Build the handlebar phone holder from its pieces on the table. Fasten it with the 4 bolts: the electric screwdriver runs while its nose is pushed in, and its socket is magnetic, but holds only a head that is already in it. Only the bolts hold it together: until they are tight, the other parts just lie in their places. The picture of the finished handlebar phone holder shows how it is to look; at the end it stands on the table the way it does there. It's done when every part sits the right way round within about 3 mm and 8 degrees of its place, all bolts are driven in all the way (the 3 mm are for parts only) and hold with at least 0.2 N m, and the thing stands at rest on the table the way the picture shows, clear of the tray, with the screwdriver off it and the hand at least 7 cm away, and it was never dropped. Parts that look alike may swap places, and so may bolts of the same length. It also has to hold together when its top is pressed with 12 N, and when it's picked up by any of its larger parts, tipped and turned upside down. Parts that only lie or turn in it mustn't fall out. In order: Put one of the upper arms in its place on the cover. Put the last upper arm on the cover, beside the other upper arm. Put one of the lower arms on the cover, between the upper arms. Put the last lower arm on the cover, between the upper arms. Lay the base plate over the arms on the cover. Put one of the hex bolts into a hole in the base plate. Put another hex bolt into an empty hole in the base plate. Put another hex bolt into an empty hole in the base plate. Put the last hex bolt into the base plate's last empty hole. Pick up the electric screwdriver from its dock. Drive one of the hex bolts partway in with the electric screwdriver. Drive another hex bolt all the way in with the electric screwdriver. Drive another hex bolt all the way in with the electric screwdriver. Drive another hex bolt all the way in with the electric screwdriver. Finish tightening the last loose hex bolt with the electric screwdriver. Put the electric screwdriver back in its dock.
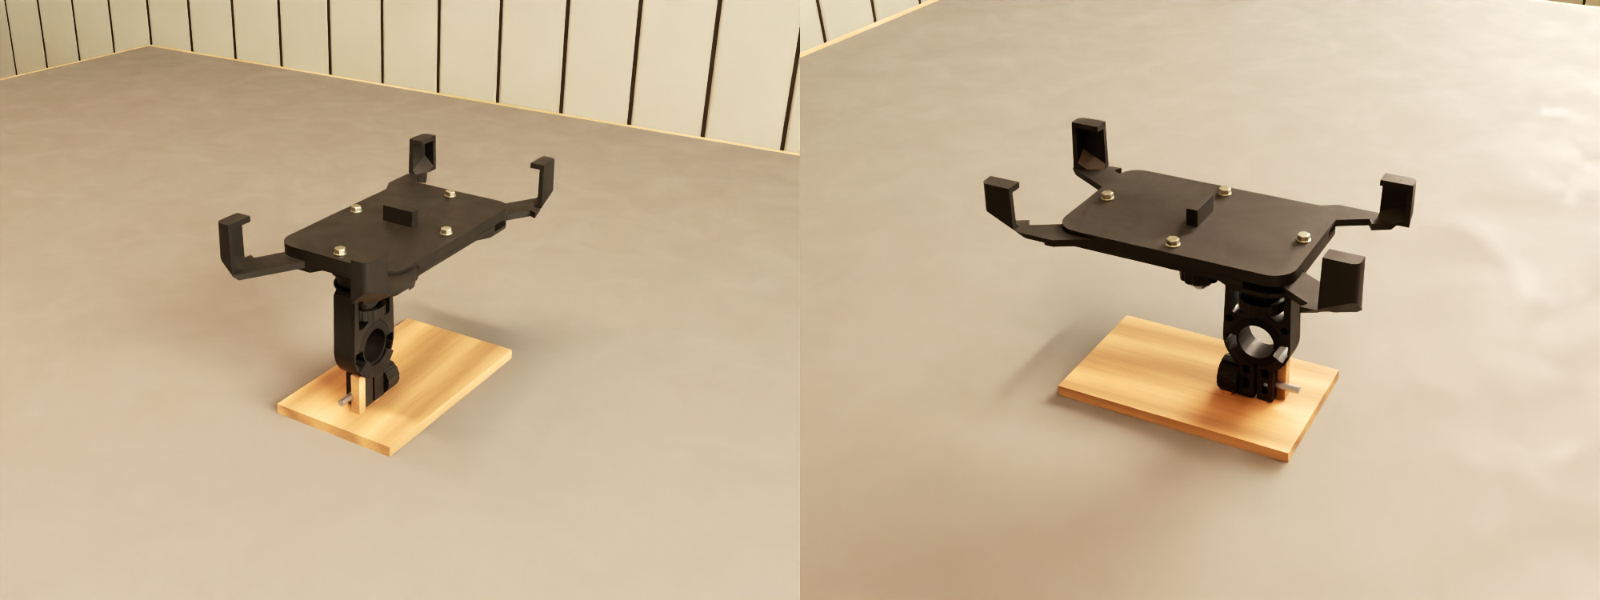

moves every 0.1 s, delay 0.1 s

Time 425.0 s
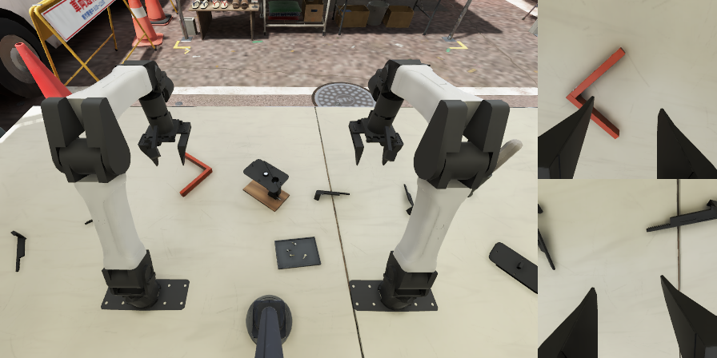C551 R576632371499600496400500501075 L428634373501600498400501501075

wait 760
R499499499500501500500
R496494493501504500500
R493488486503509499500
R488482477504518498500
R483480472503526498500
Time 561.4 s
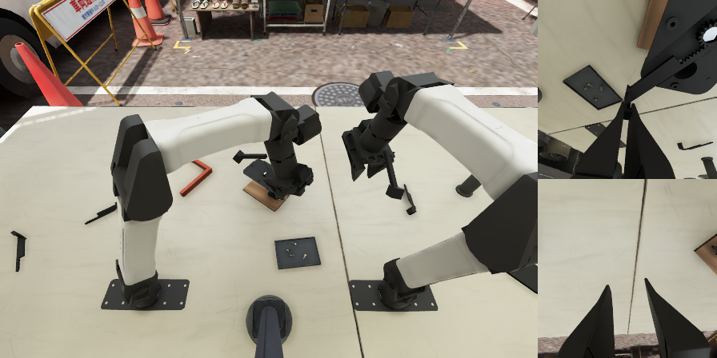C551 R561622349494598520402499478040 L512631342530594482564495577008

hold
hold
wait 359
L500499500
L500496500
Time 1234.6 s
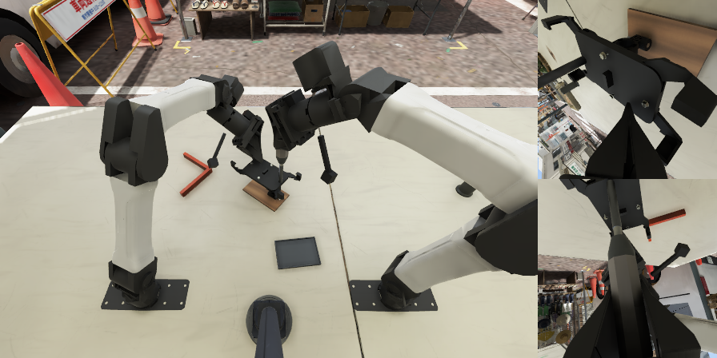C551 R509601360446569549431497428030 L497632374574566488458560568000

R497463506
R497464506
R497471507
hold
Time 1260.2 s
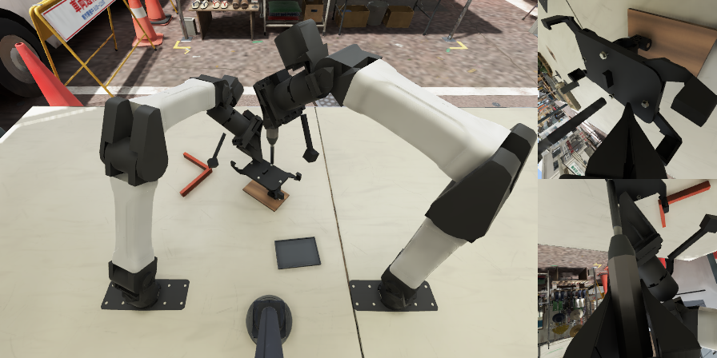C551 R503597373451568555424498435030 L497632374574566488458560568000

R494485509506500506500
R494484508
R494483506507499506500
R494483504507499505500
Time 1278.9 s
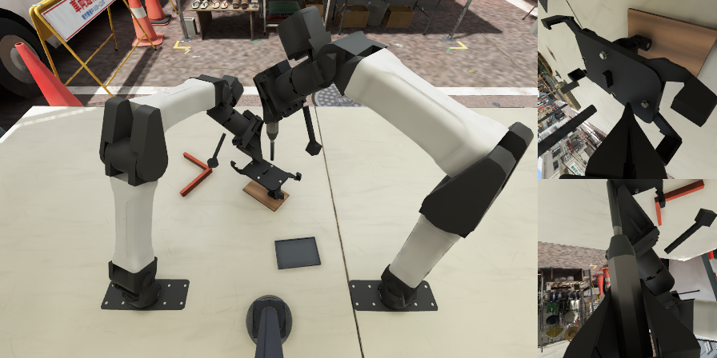C551 R503593374449568552427497432030 L497632374574566488458560568000

R495481507
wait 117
R494481505
R490481500507499506500
R486481494
R481481487507497506500
R477481483508495507500
R476481481508493507500
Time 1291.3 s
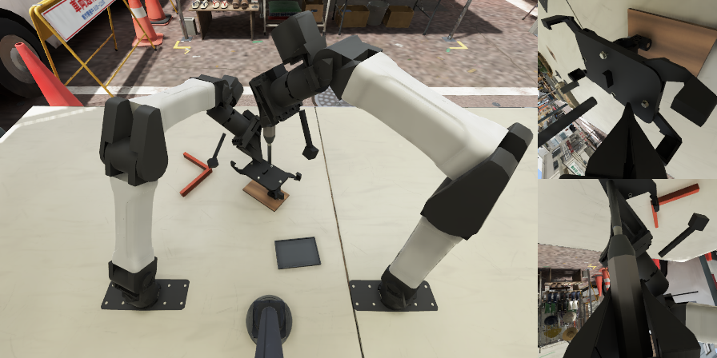C551 R500594370448569551428498431030 L497632374574566488458560568000

R478481483507494507500
R483481489506495508500
R487482495
R490483500506499507500
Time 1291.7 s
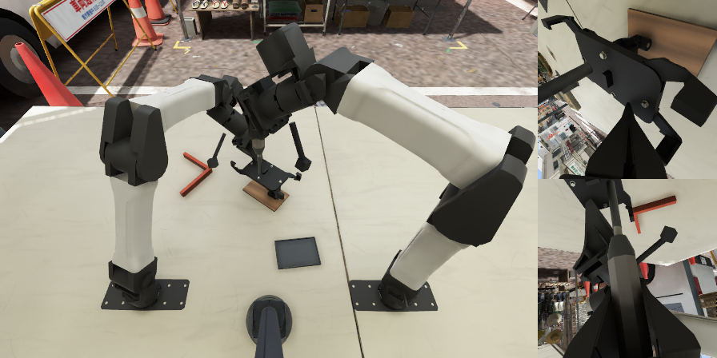C551 R494596362443568547435497424030 L497632374574566488458560568000

R492483504
hold
R493480505
hold
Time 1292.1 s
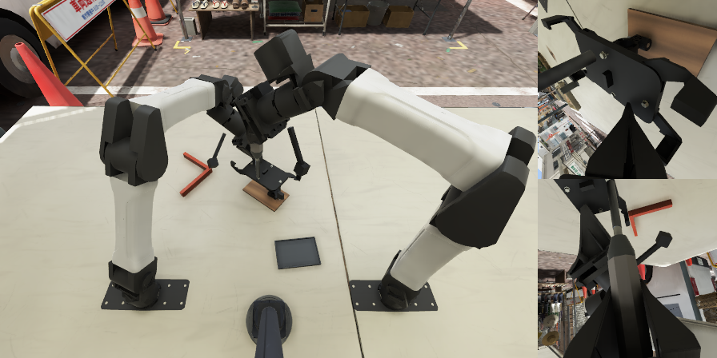C551 R493597361443568546435497424030 L497632374574566488458560568000

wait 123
R493478506
R495479508
R496482509506501507500
R497483509506502507500
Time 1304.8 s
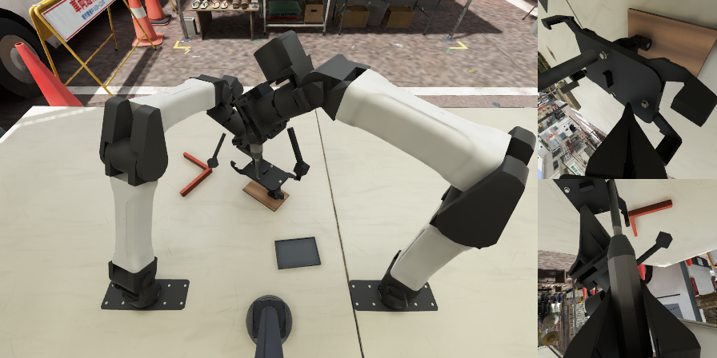C551 R493598361443568546435497424030 L497632374574566488458560568000

R497483509
R495481506
R494482503506500506500
R493483504
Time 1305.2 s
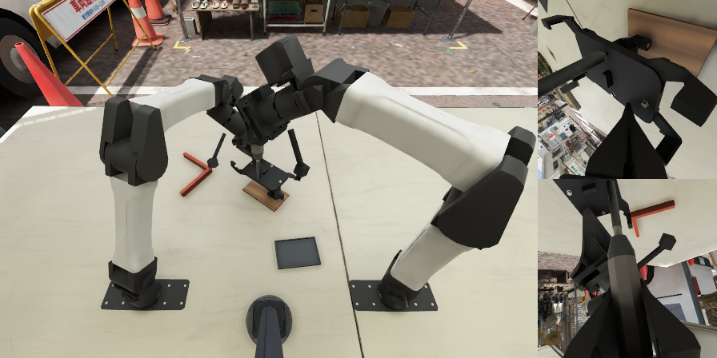C551 R494599362444568547434497425030 L497632374574566488458560568000

R492483507505500505500
R492484508
R494484510
R496483508
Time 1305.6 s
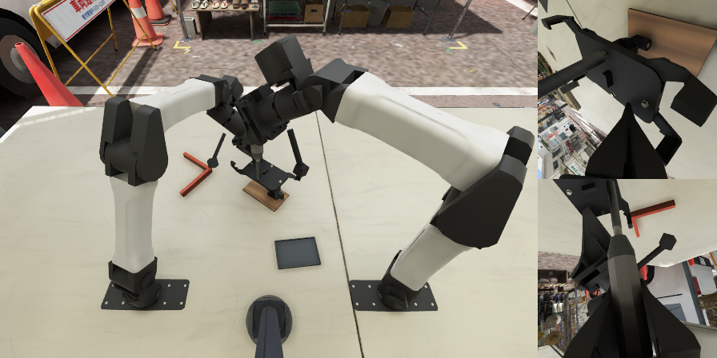C551 R493599362444568547434497425030 L497632374574566488458560568000

R498482506506500506500
R497482505
R495484505506500505500
R493484505
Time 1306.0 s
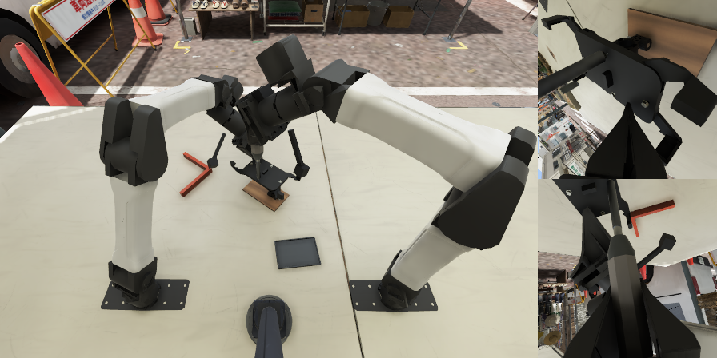C551 R494599362443568547434497425030 L497632374574566488458560568000

R493484506505500505500
R492485506
hold
R493484506
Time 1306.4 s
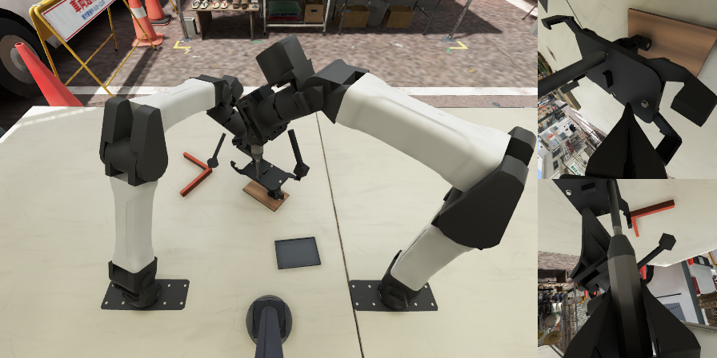C551 R493599362443568547434497425030 L497632374574566488458560568000

hold
hold
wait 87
R493485506
R494487505504500504500
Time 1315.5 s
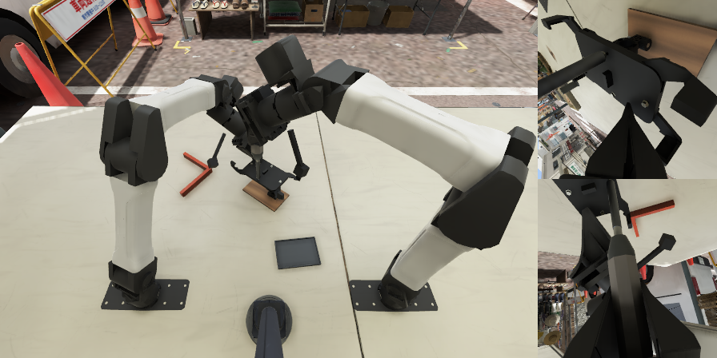C551 R493599362443568547434497425030 L497632374574566488458560568000

R495491504503500503500
R497494504502500502500
R498497502502500501500
R499505499499500498500
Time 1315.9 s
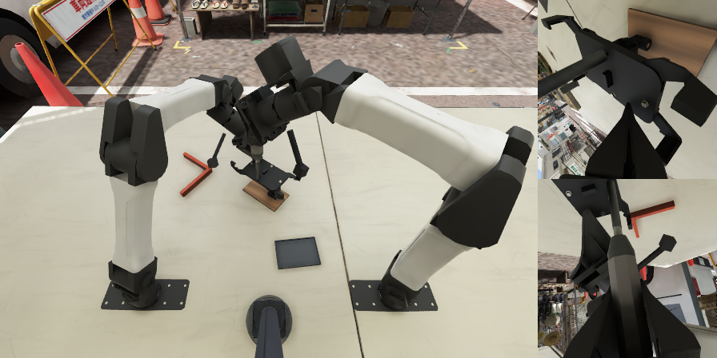C551 R493600362444568547434497425030 L497632374574566488458560568000

R504515497497500495500
R509526493493500492500
R515538489490500488500
R520548483487500484500
R525556478483500480500
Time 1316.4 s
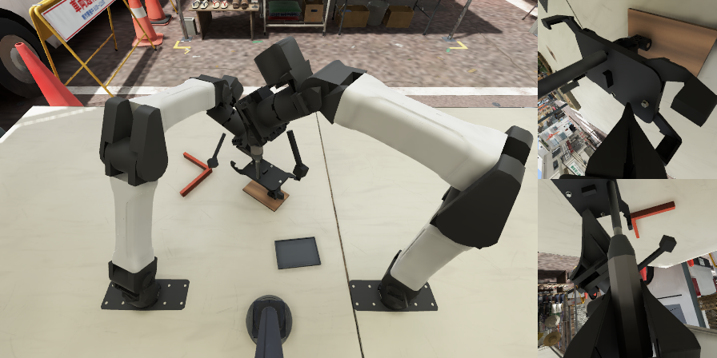C551 R493601362445569547434498425030 L497632374574566488458560568000

R530560476481500478500
R532565473479500477500
R532566472479500476500
hold
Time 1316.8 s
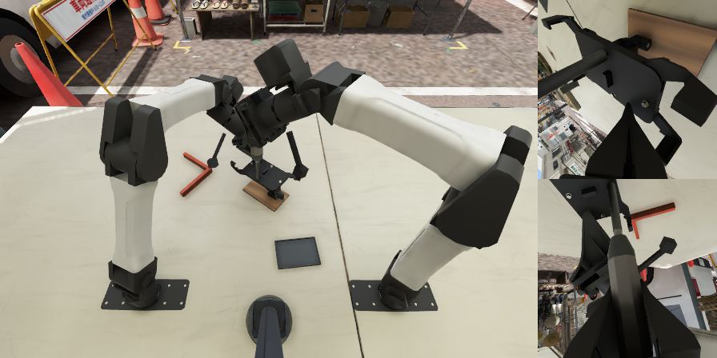C551 R494602362445570546434498425030 L497632374574566488458560568000

hold
R533566473
R532566472
hold
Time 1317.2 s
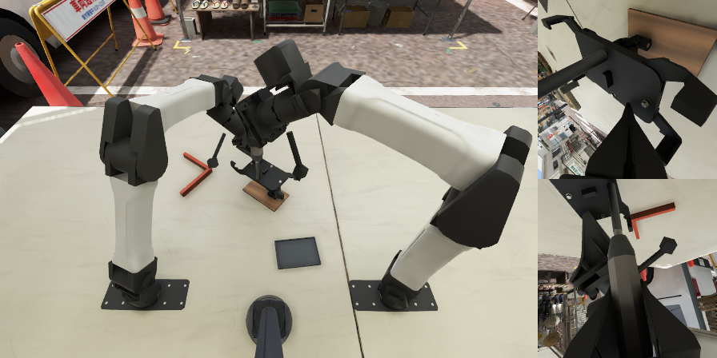C551 R494602362445569546434498425030 L497632374574566488458560568000

hold
hold
R532566472
R532567472
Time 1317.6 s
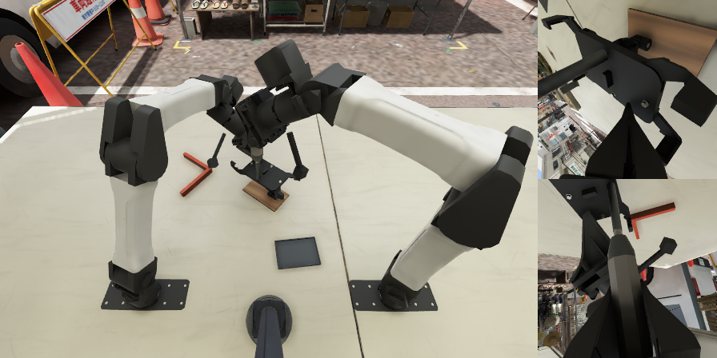C551 R494602362445570546434498425030 L497632374574566488458560568000

R533567473
hold
hold
hold
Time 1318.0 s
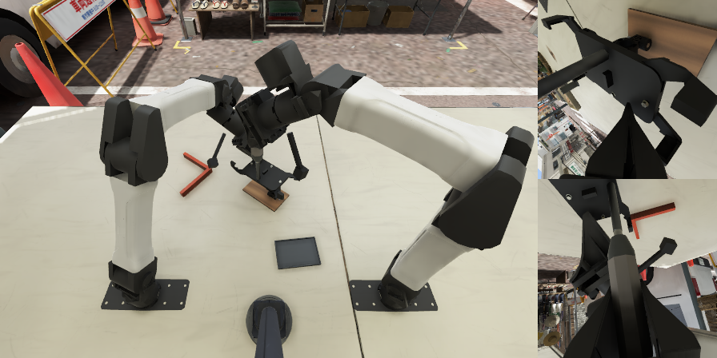C551 R494602362445569547434498425030 L497632374574566488458560568000

hold
hold
hold
hold
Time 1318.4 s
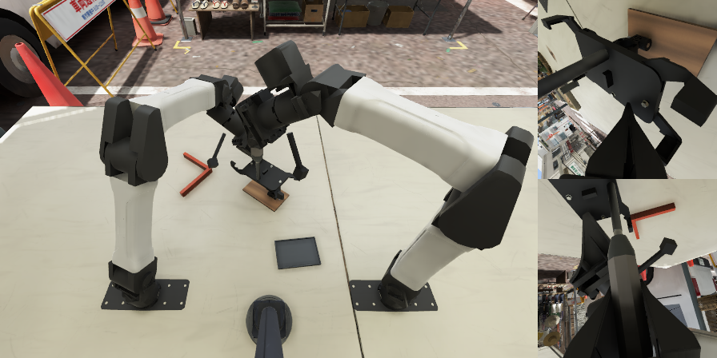C551 R494602362445569546434498425030 L497632374574566488458560568000

hold
R532566472
hold
R534566472
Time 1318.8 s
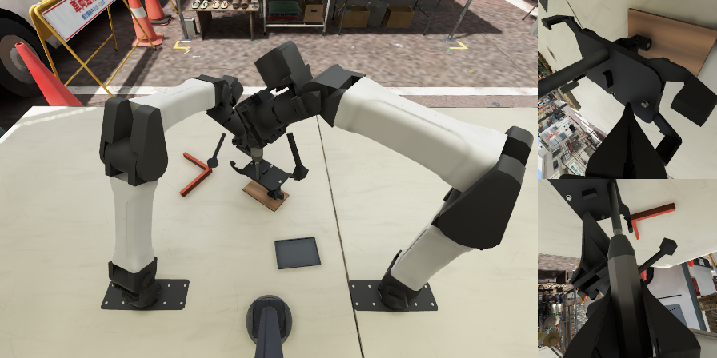C551 R494603362445569546434498424030 L497632374574566488458560568000

hold
hold
hold
hold
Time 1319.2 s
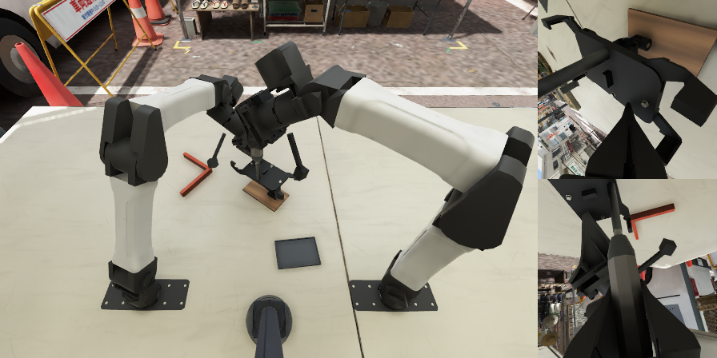C551 R494603362445569546435499424030 L497632374574566488458560568000

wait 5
R533565473
R530560476480501478500
R526553480482501481500
R521541486486501485500
R515527492490500490500
R507513498495499494500
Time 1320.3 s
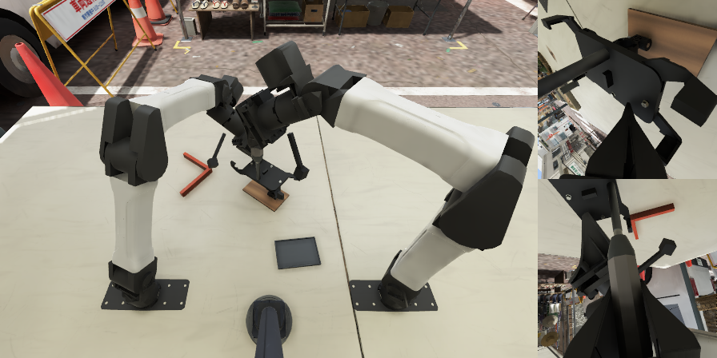C551 R494602362444569546435498424030 L497632374574566488458560568000

R501499504499499499500
R497489507502499502500
R495478509505499505500
R494473508506500505500
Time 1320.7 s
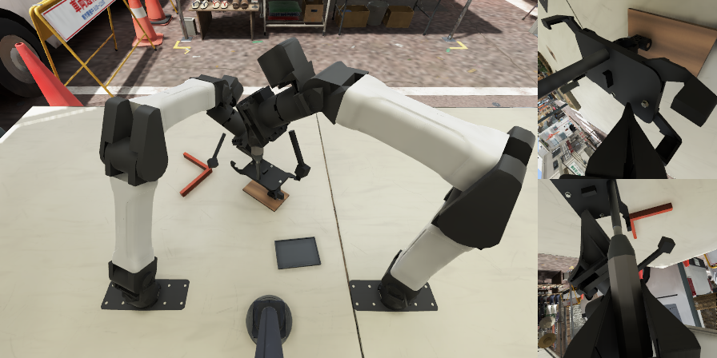C551 R494601362442568544437496423030 L497632374574566488458560568000

R495470508
R495470508
R495470506
R495470506
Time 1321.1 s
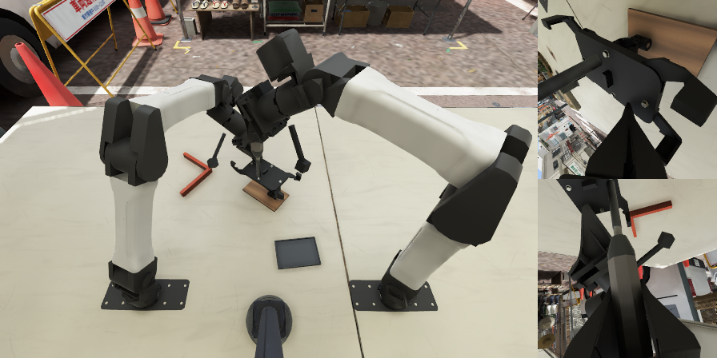C551 R494597363442569544437496423030 L497632374574566488458560568000

R494472507
R494476508507500506500
R494479507
hold
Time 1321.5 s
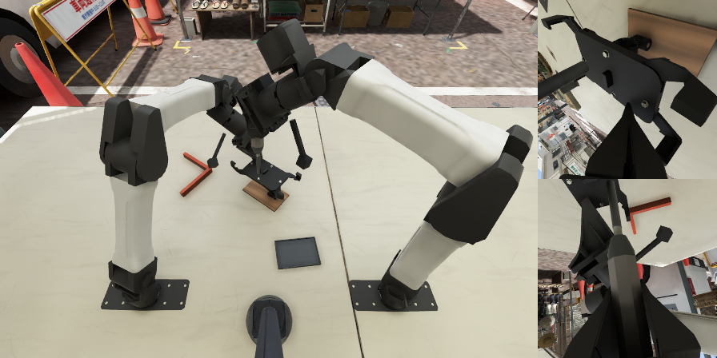C551 R493595362442568545437497423030 L497632374574566488458560568000

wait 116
L482542500497499515500
R494481506506500506500 L484538500498499514500
L488532499498499512500
L490524501499499509500
L493515502499499506500
L495506502500500503500
L497497502501500501500
L496488502501500500500
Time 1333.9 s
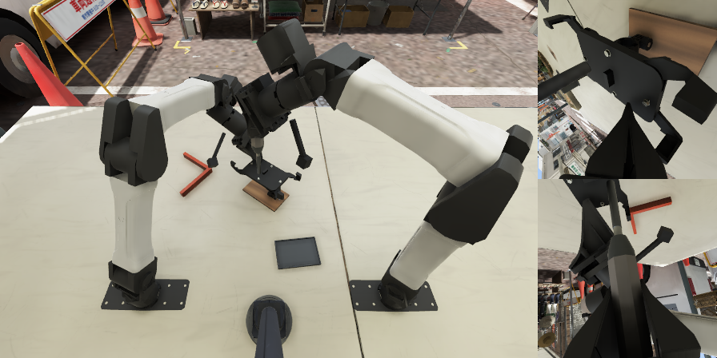C551 R494595363442568545437497423030 L497630374575565488458561568000

L493480504
L490475504502500499500
L484475503503501499500
L474477500503502499500
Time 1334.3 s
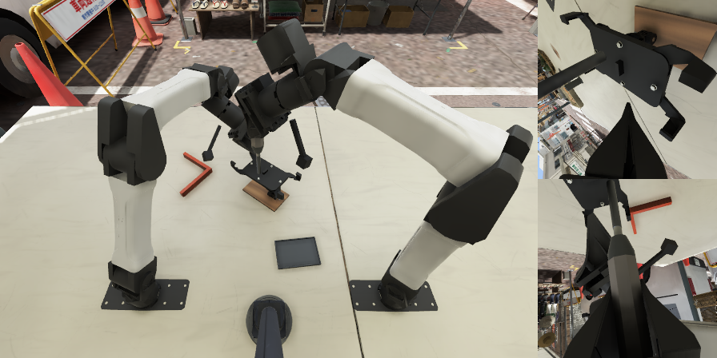C551 R494595363442568545437497423030 L494624375575565489459560568000

L464478497506503499500
L455478494510505498500
L455481492516509497500
L462487492522512496500
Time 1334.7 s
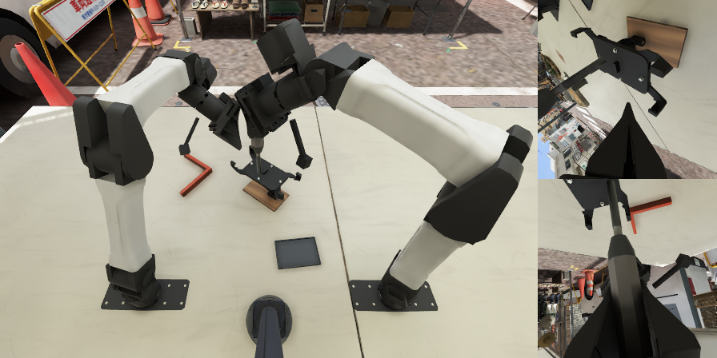C551 R494595363442568545437497423030 L478616373576565491465552578000

L474494493527515495500
L486499496529516495500
L496501498532517496500
L504503497533518496500
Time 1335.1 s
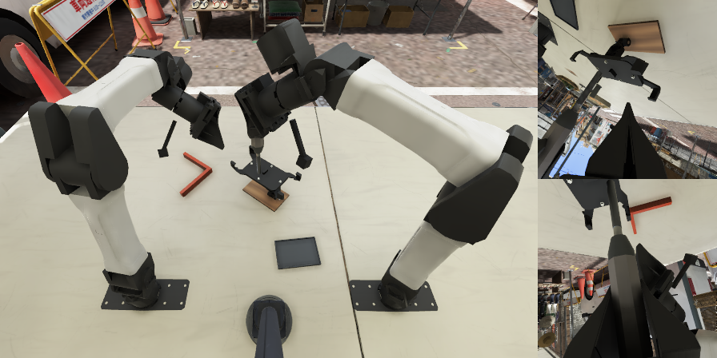C551 R494595363442568545437497423030 L471615372578562499485521597000

L507503496534518496500
L509503496533517496500
L510502495533517497500
L511502494534516497500
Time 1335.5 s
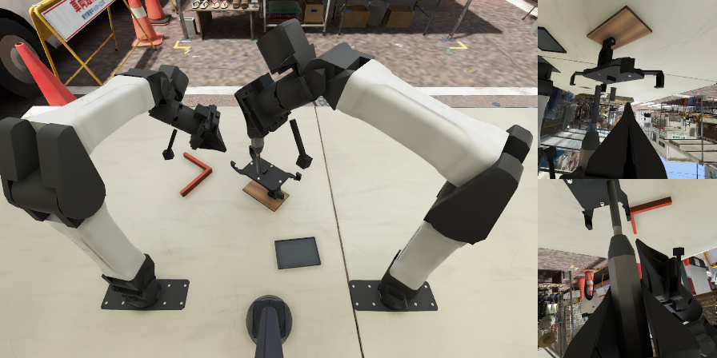C551 R494595363442568545437497423030 L473616371581558506505483598000

R494479507506501506500 L512502493534516498500
R495476510506503506500 L512502491534515499500
R494471516507504506500 L514502491535514499500
R492466523507505506500 L516503489535514499500
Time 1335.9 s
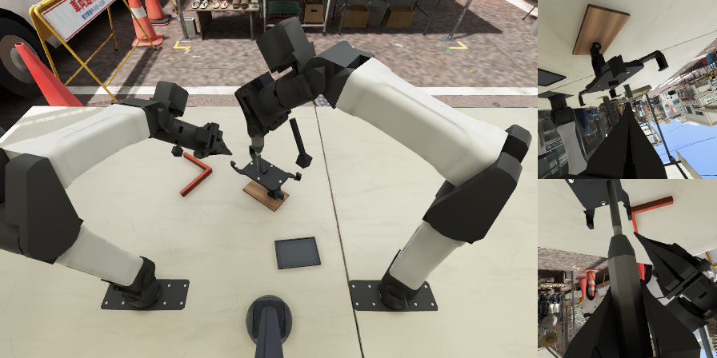C551 R494593364444569546434498425030 L479617368585551515524438574000

R489468530507506507500 L522505488534513500500
R484476534507505507500 L528507487532512500500
R483487532 L530511488527509500500
R484496526506502506500 L526515492518505500500
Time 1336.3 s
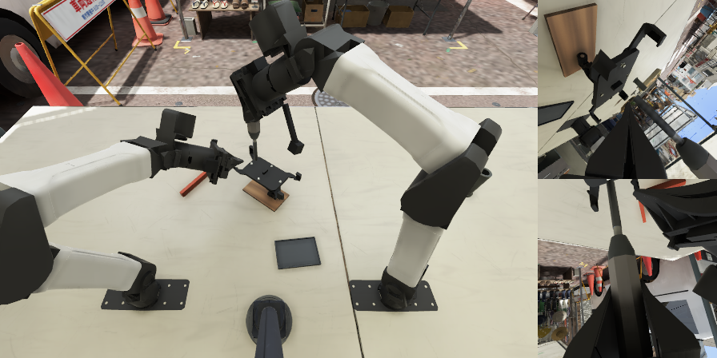C551 R491591372446568550431498428030 L487620364588544520532415542000

R489497518 L518515497510502500500
R491491511507501507500 L511515501
R493486508 L506514503501499499500
R495483507 L503512503
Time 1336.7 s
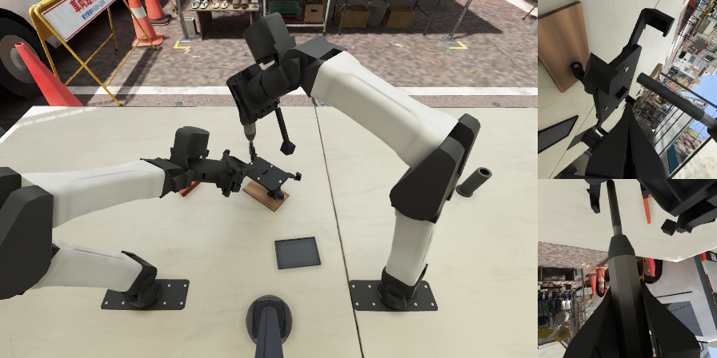C551 R489596376447568551430498429030 L493625363588540524533410530000

R495479506 L502508502
hold
hold
R495474506 L500502499
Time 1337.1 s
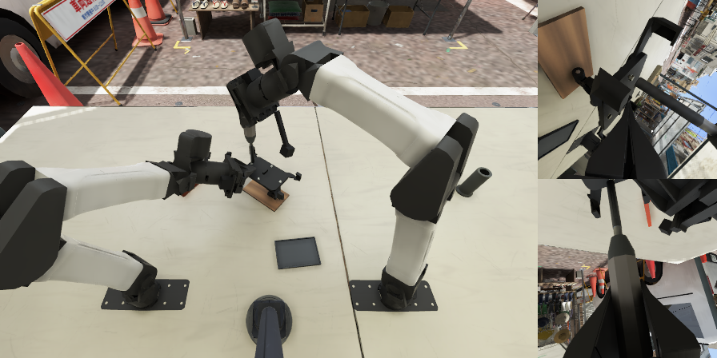C551 R489598376447568550430498429030 L494627364588540524532410531000

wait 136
R494475505
R492477503507500507500
R491479502
R491480501
R492480502
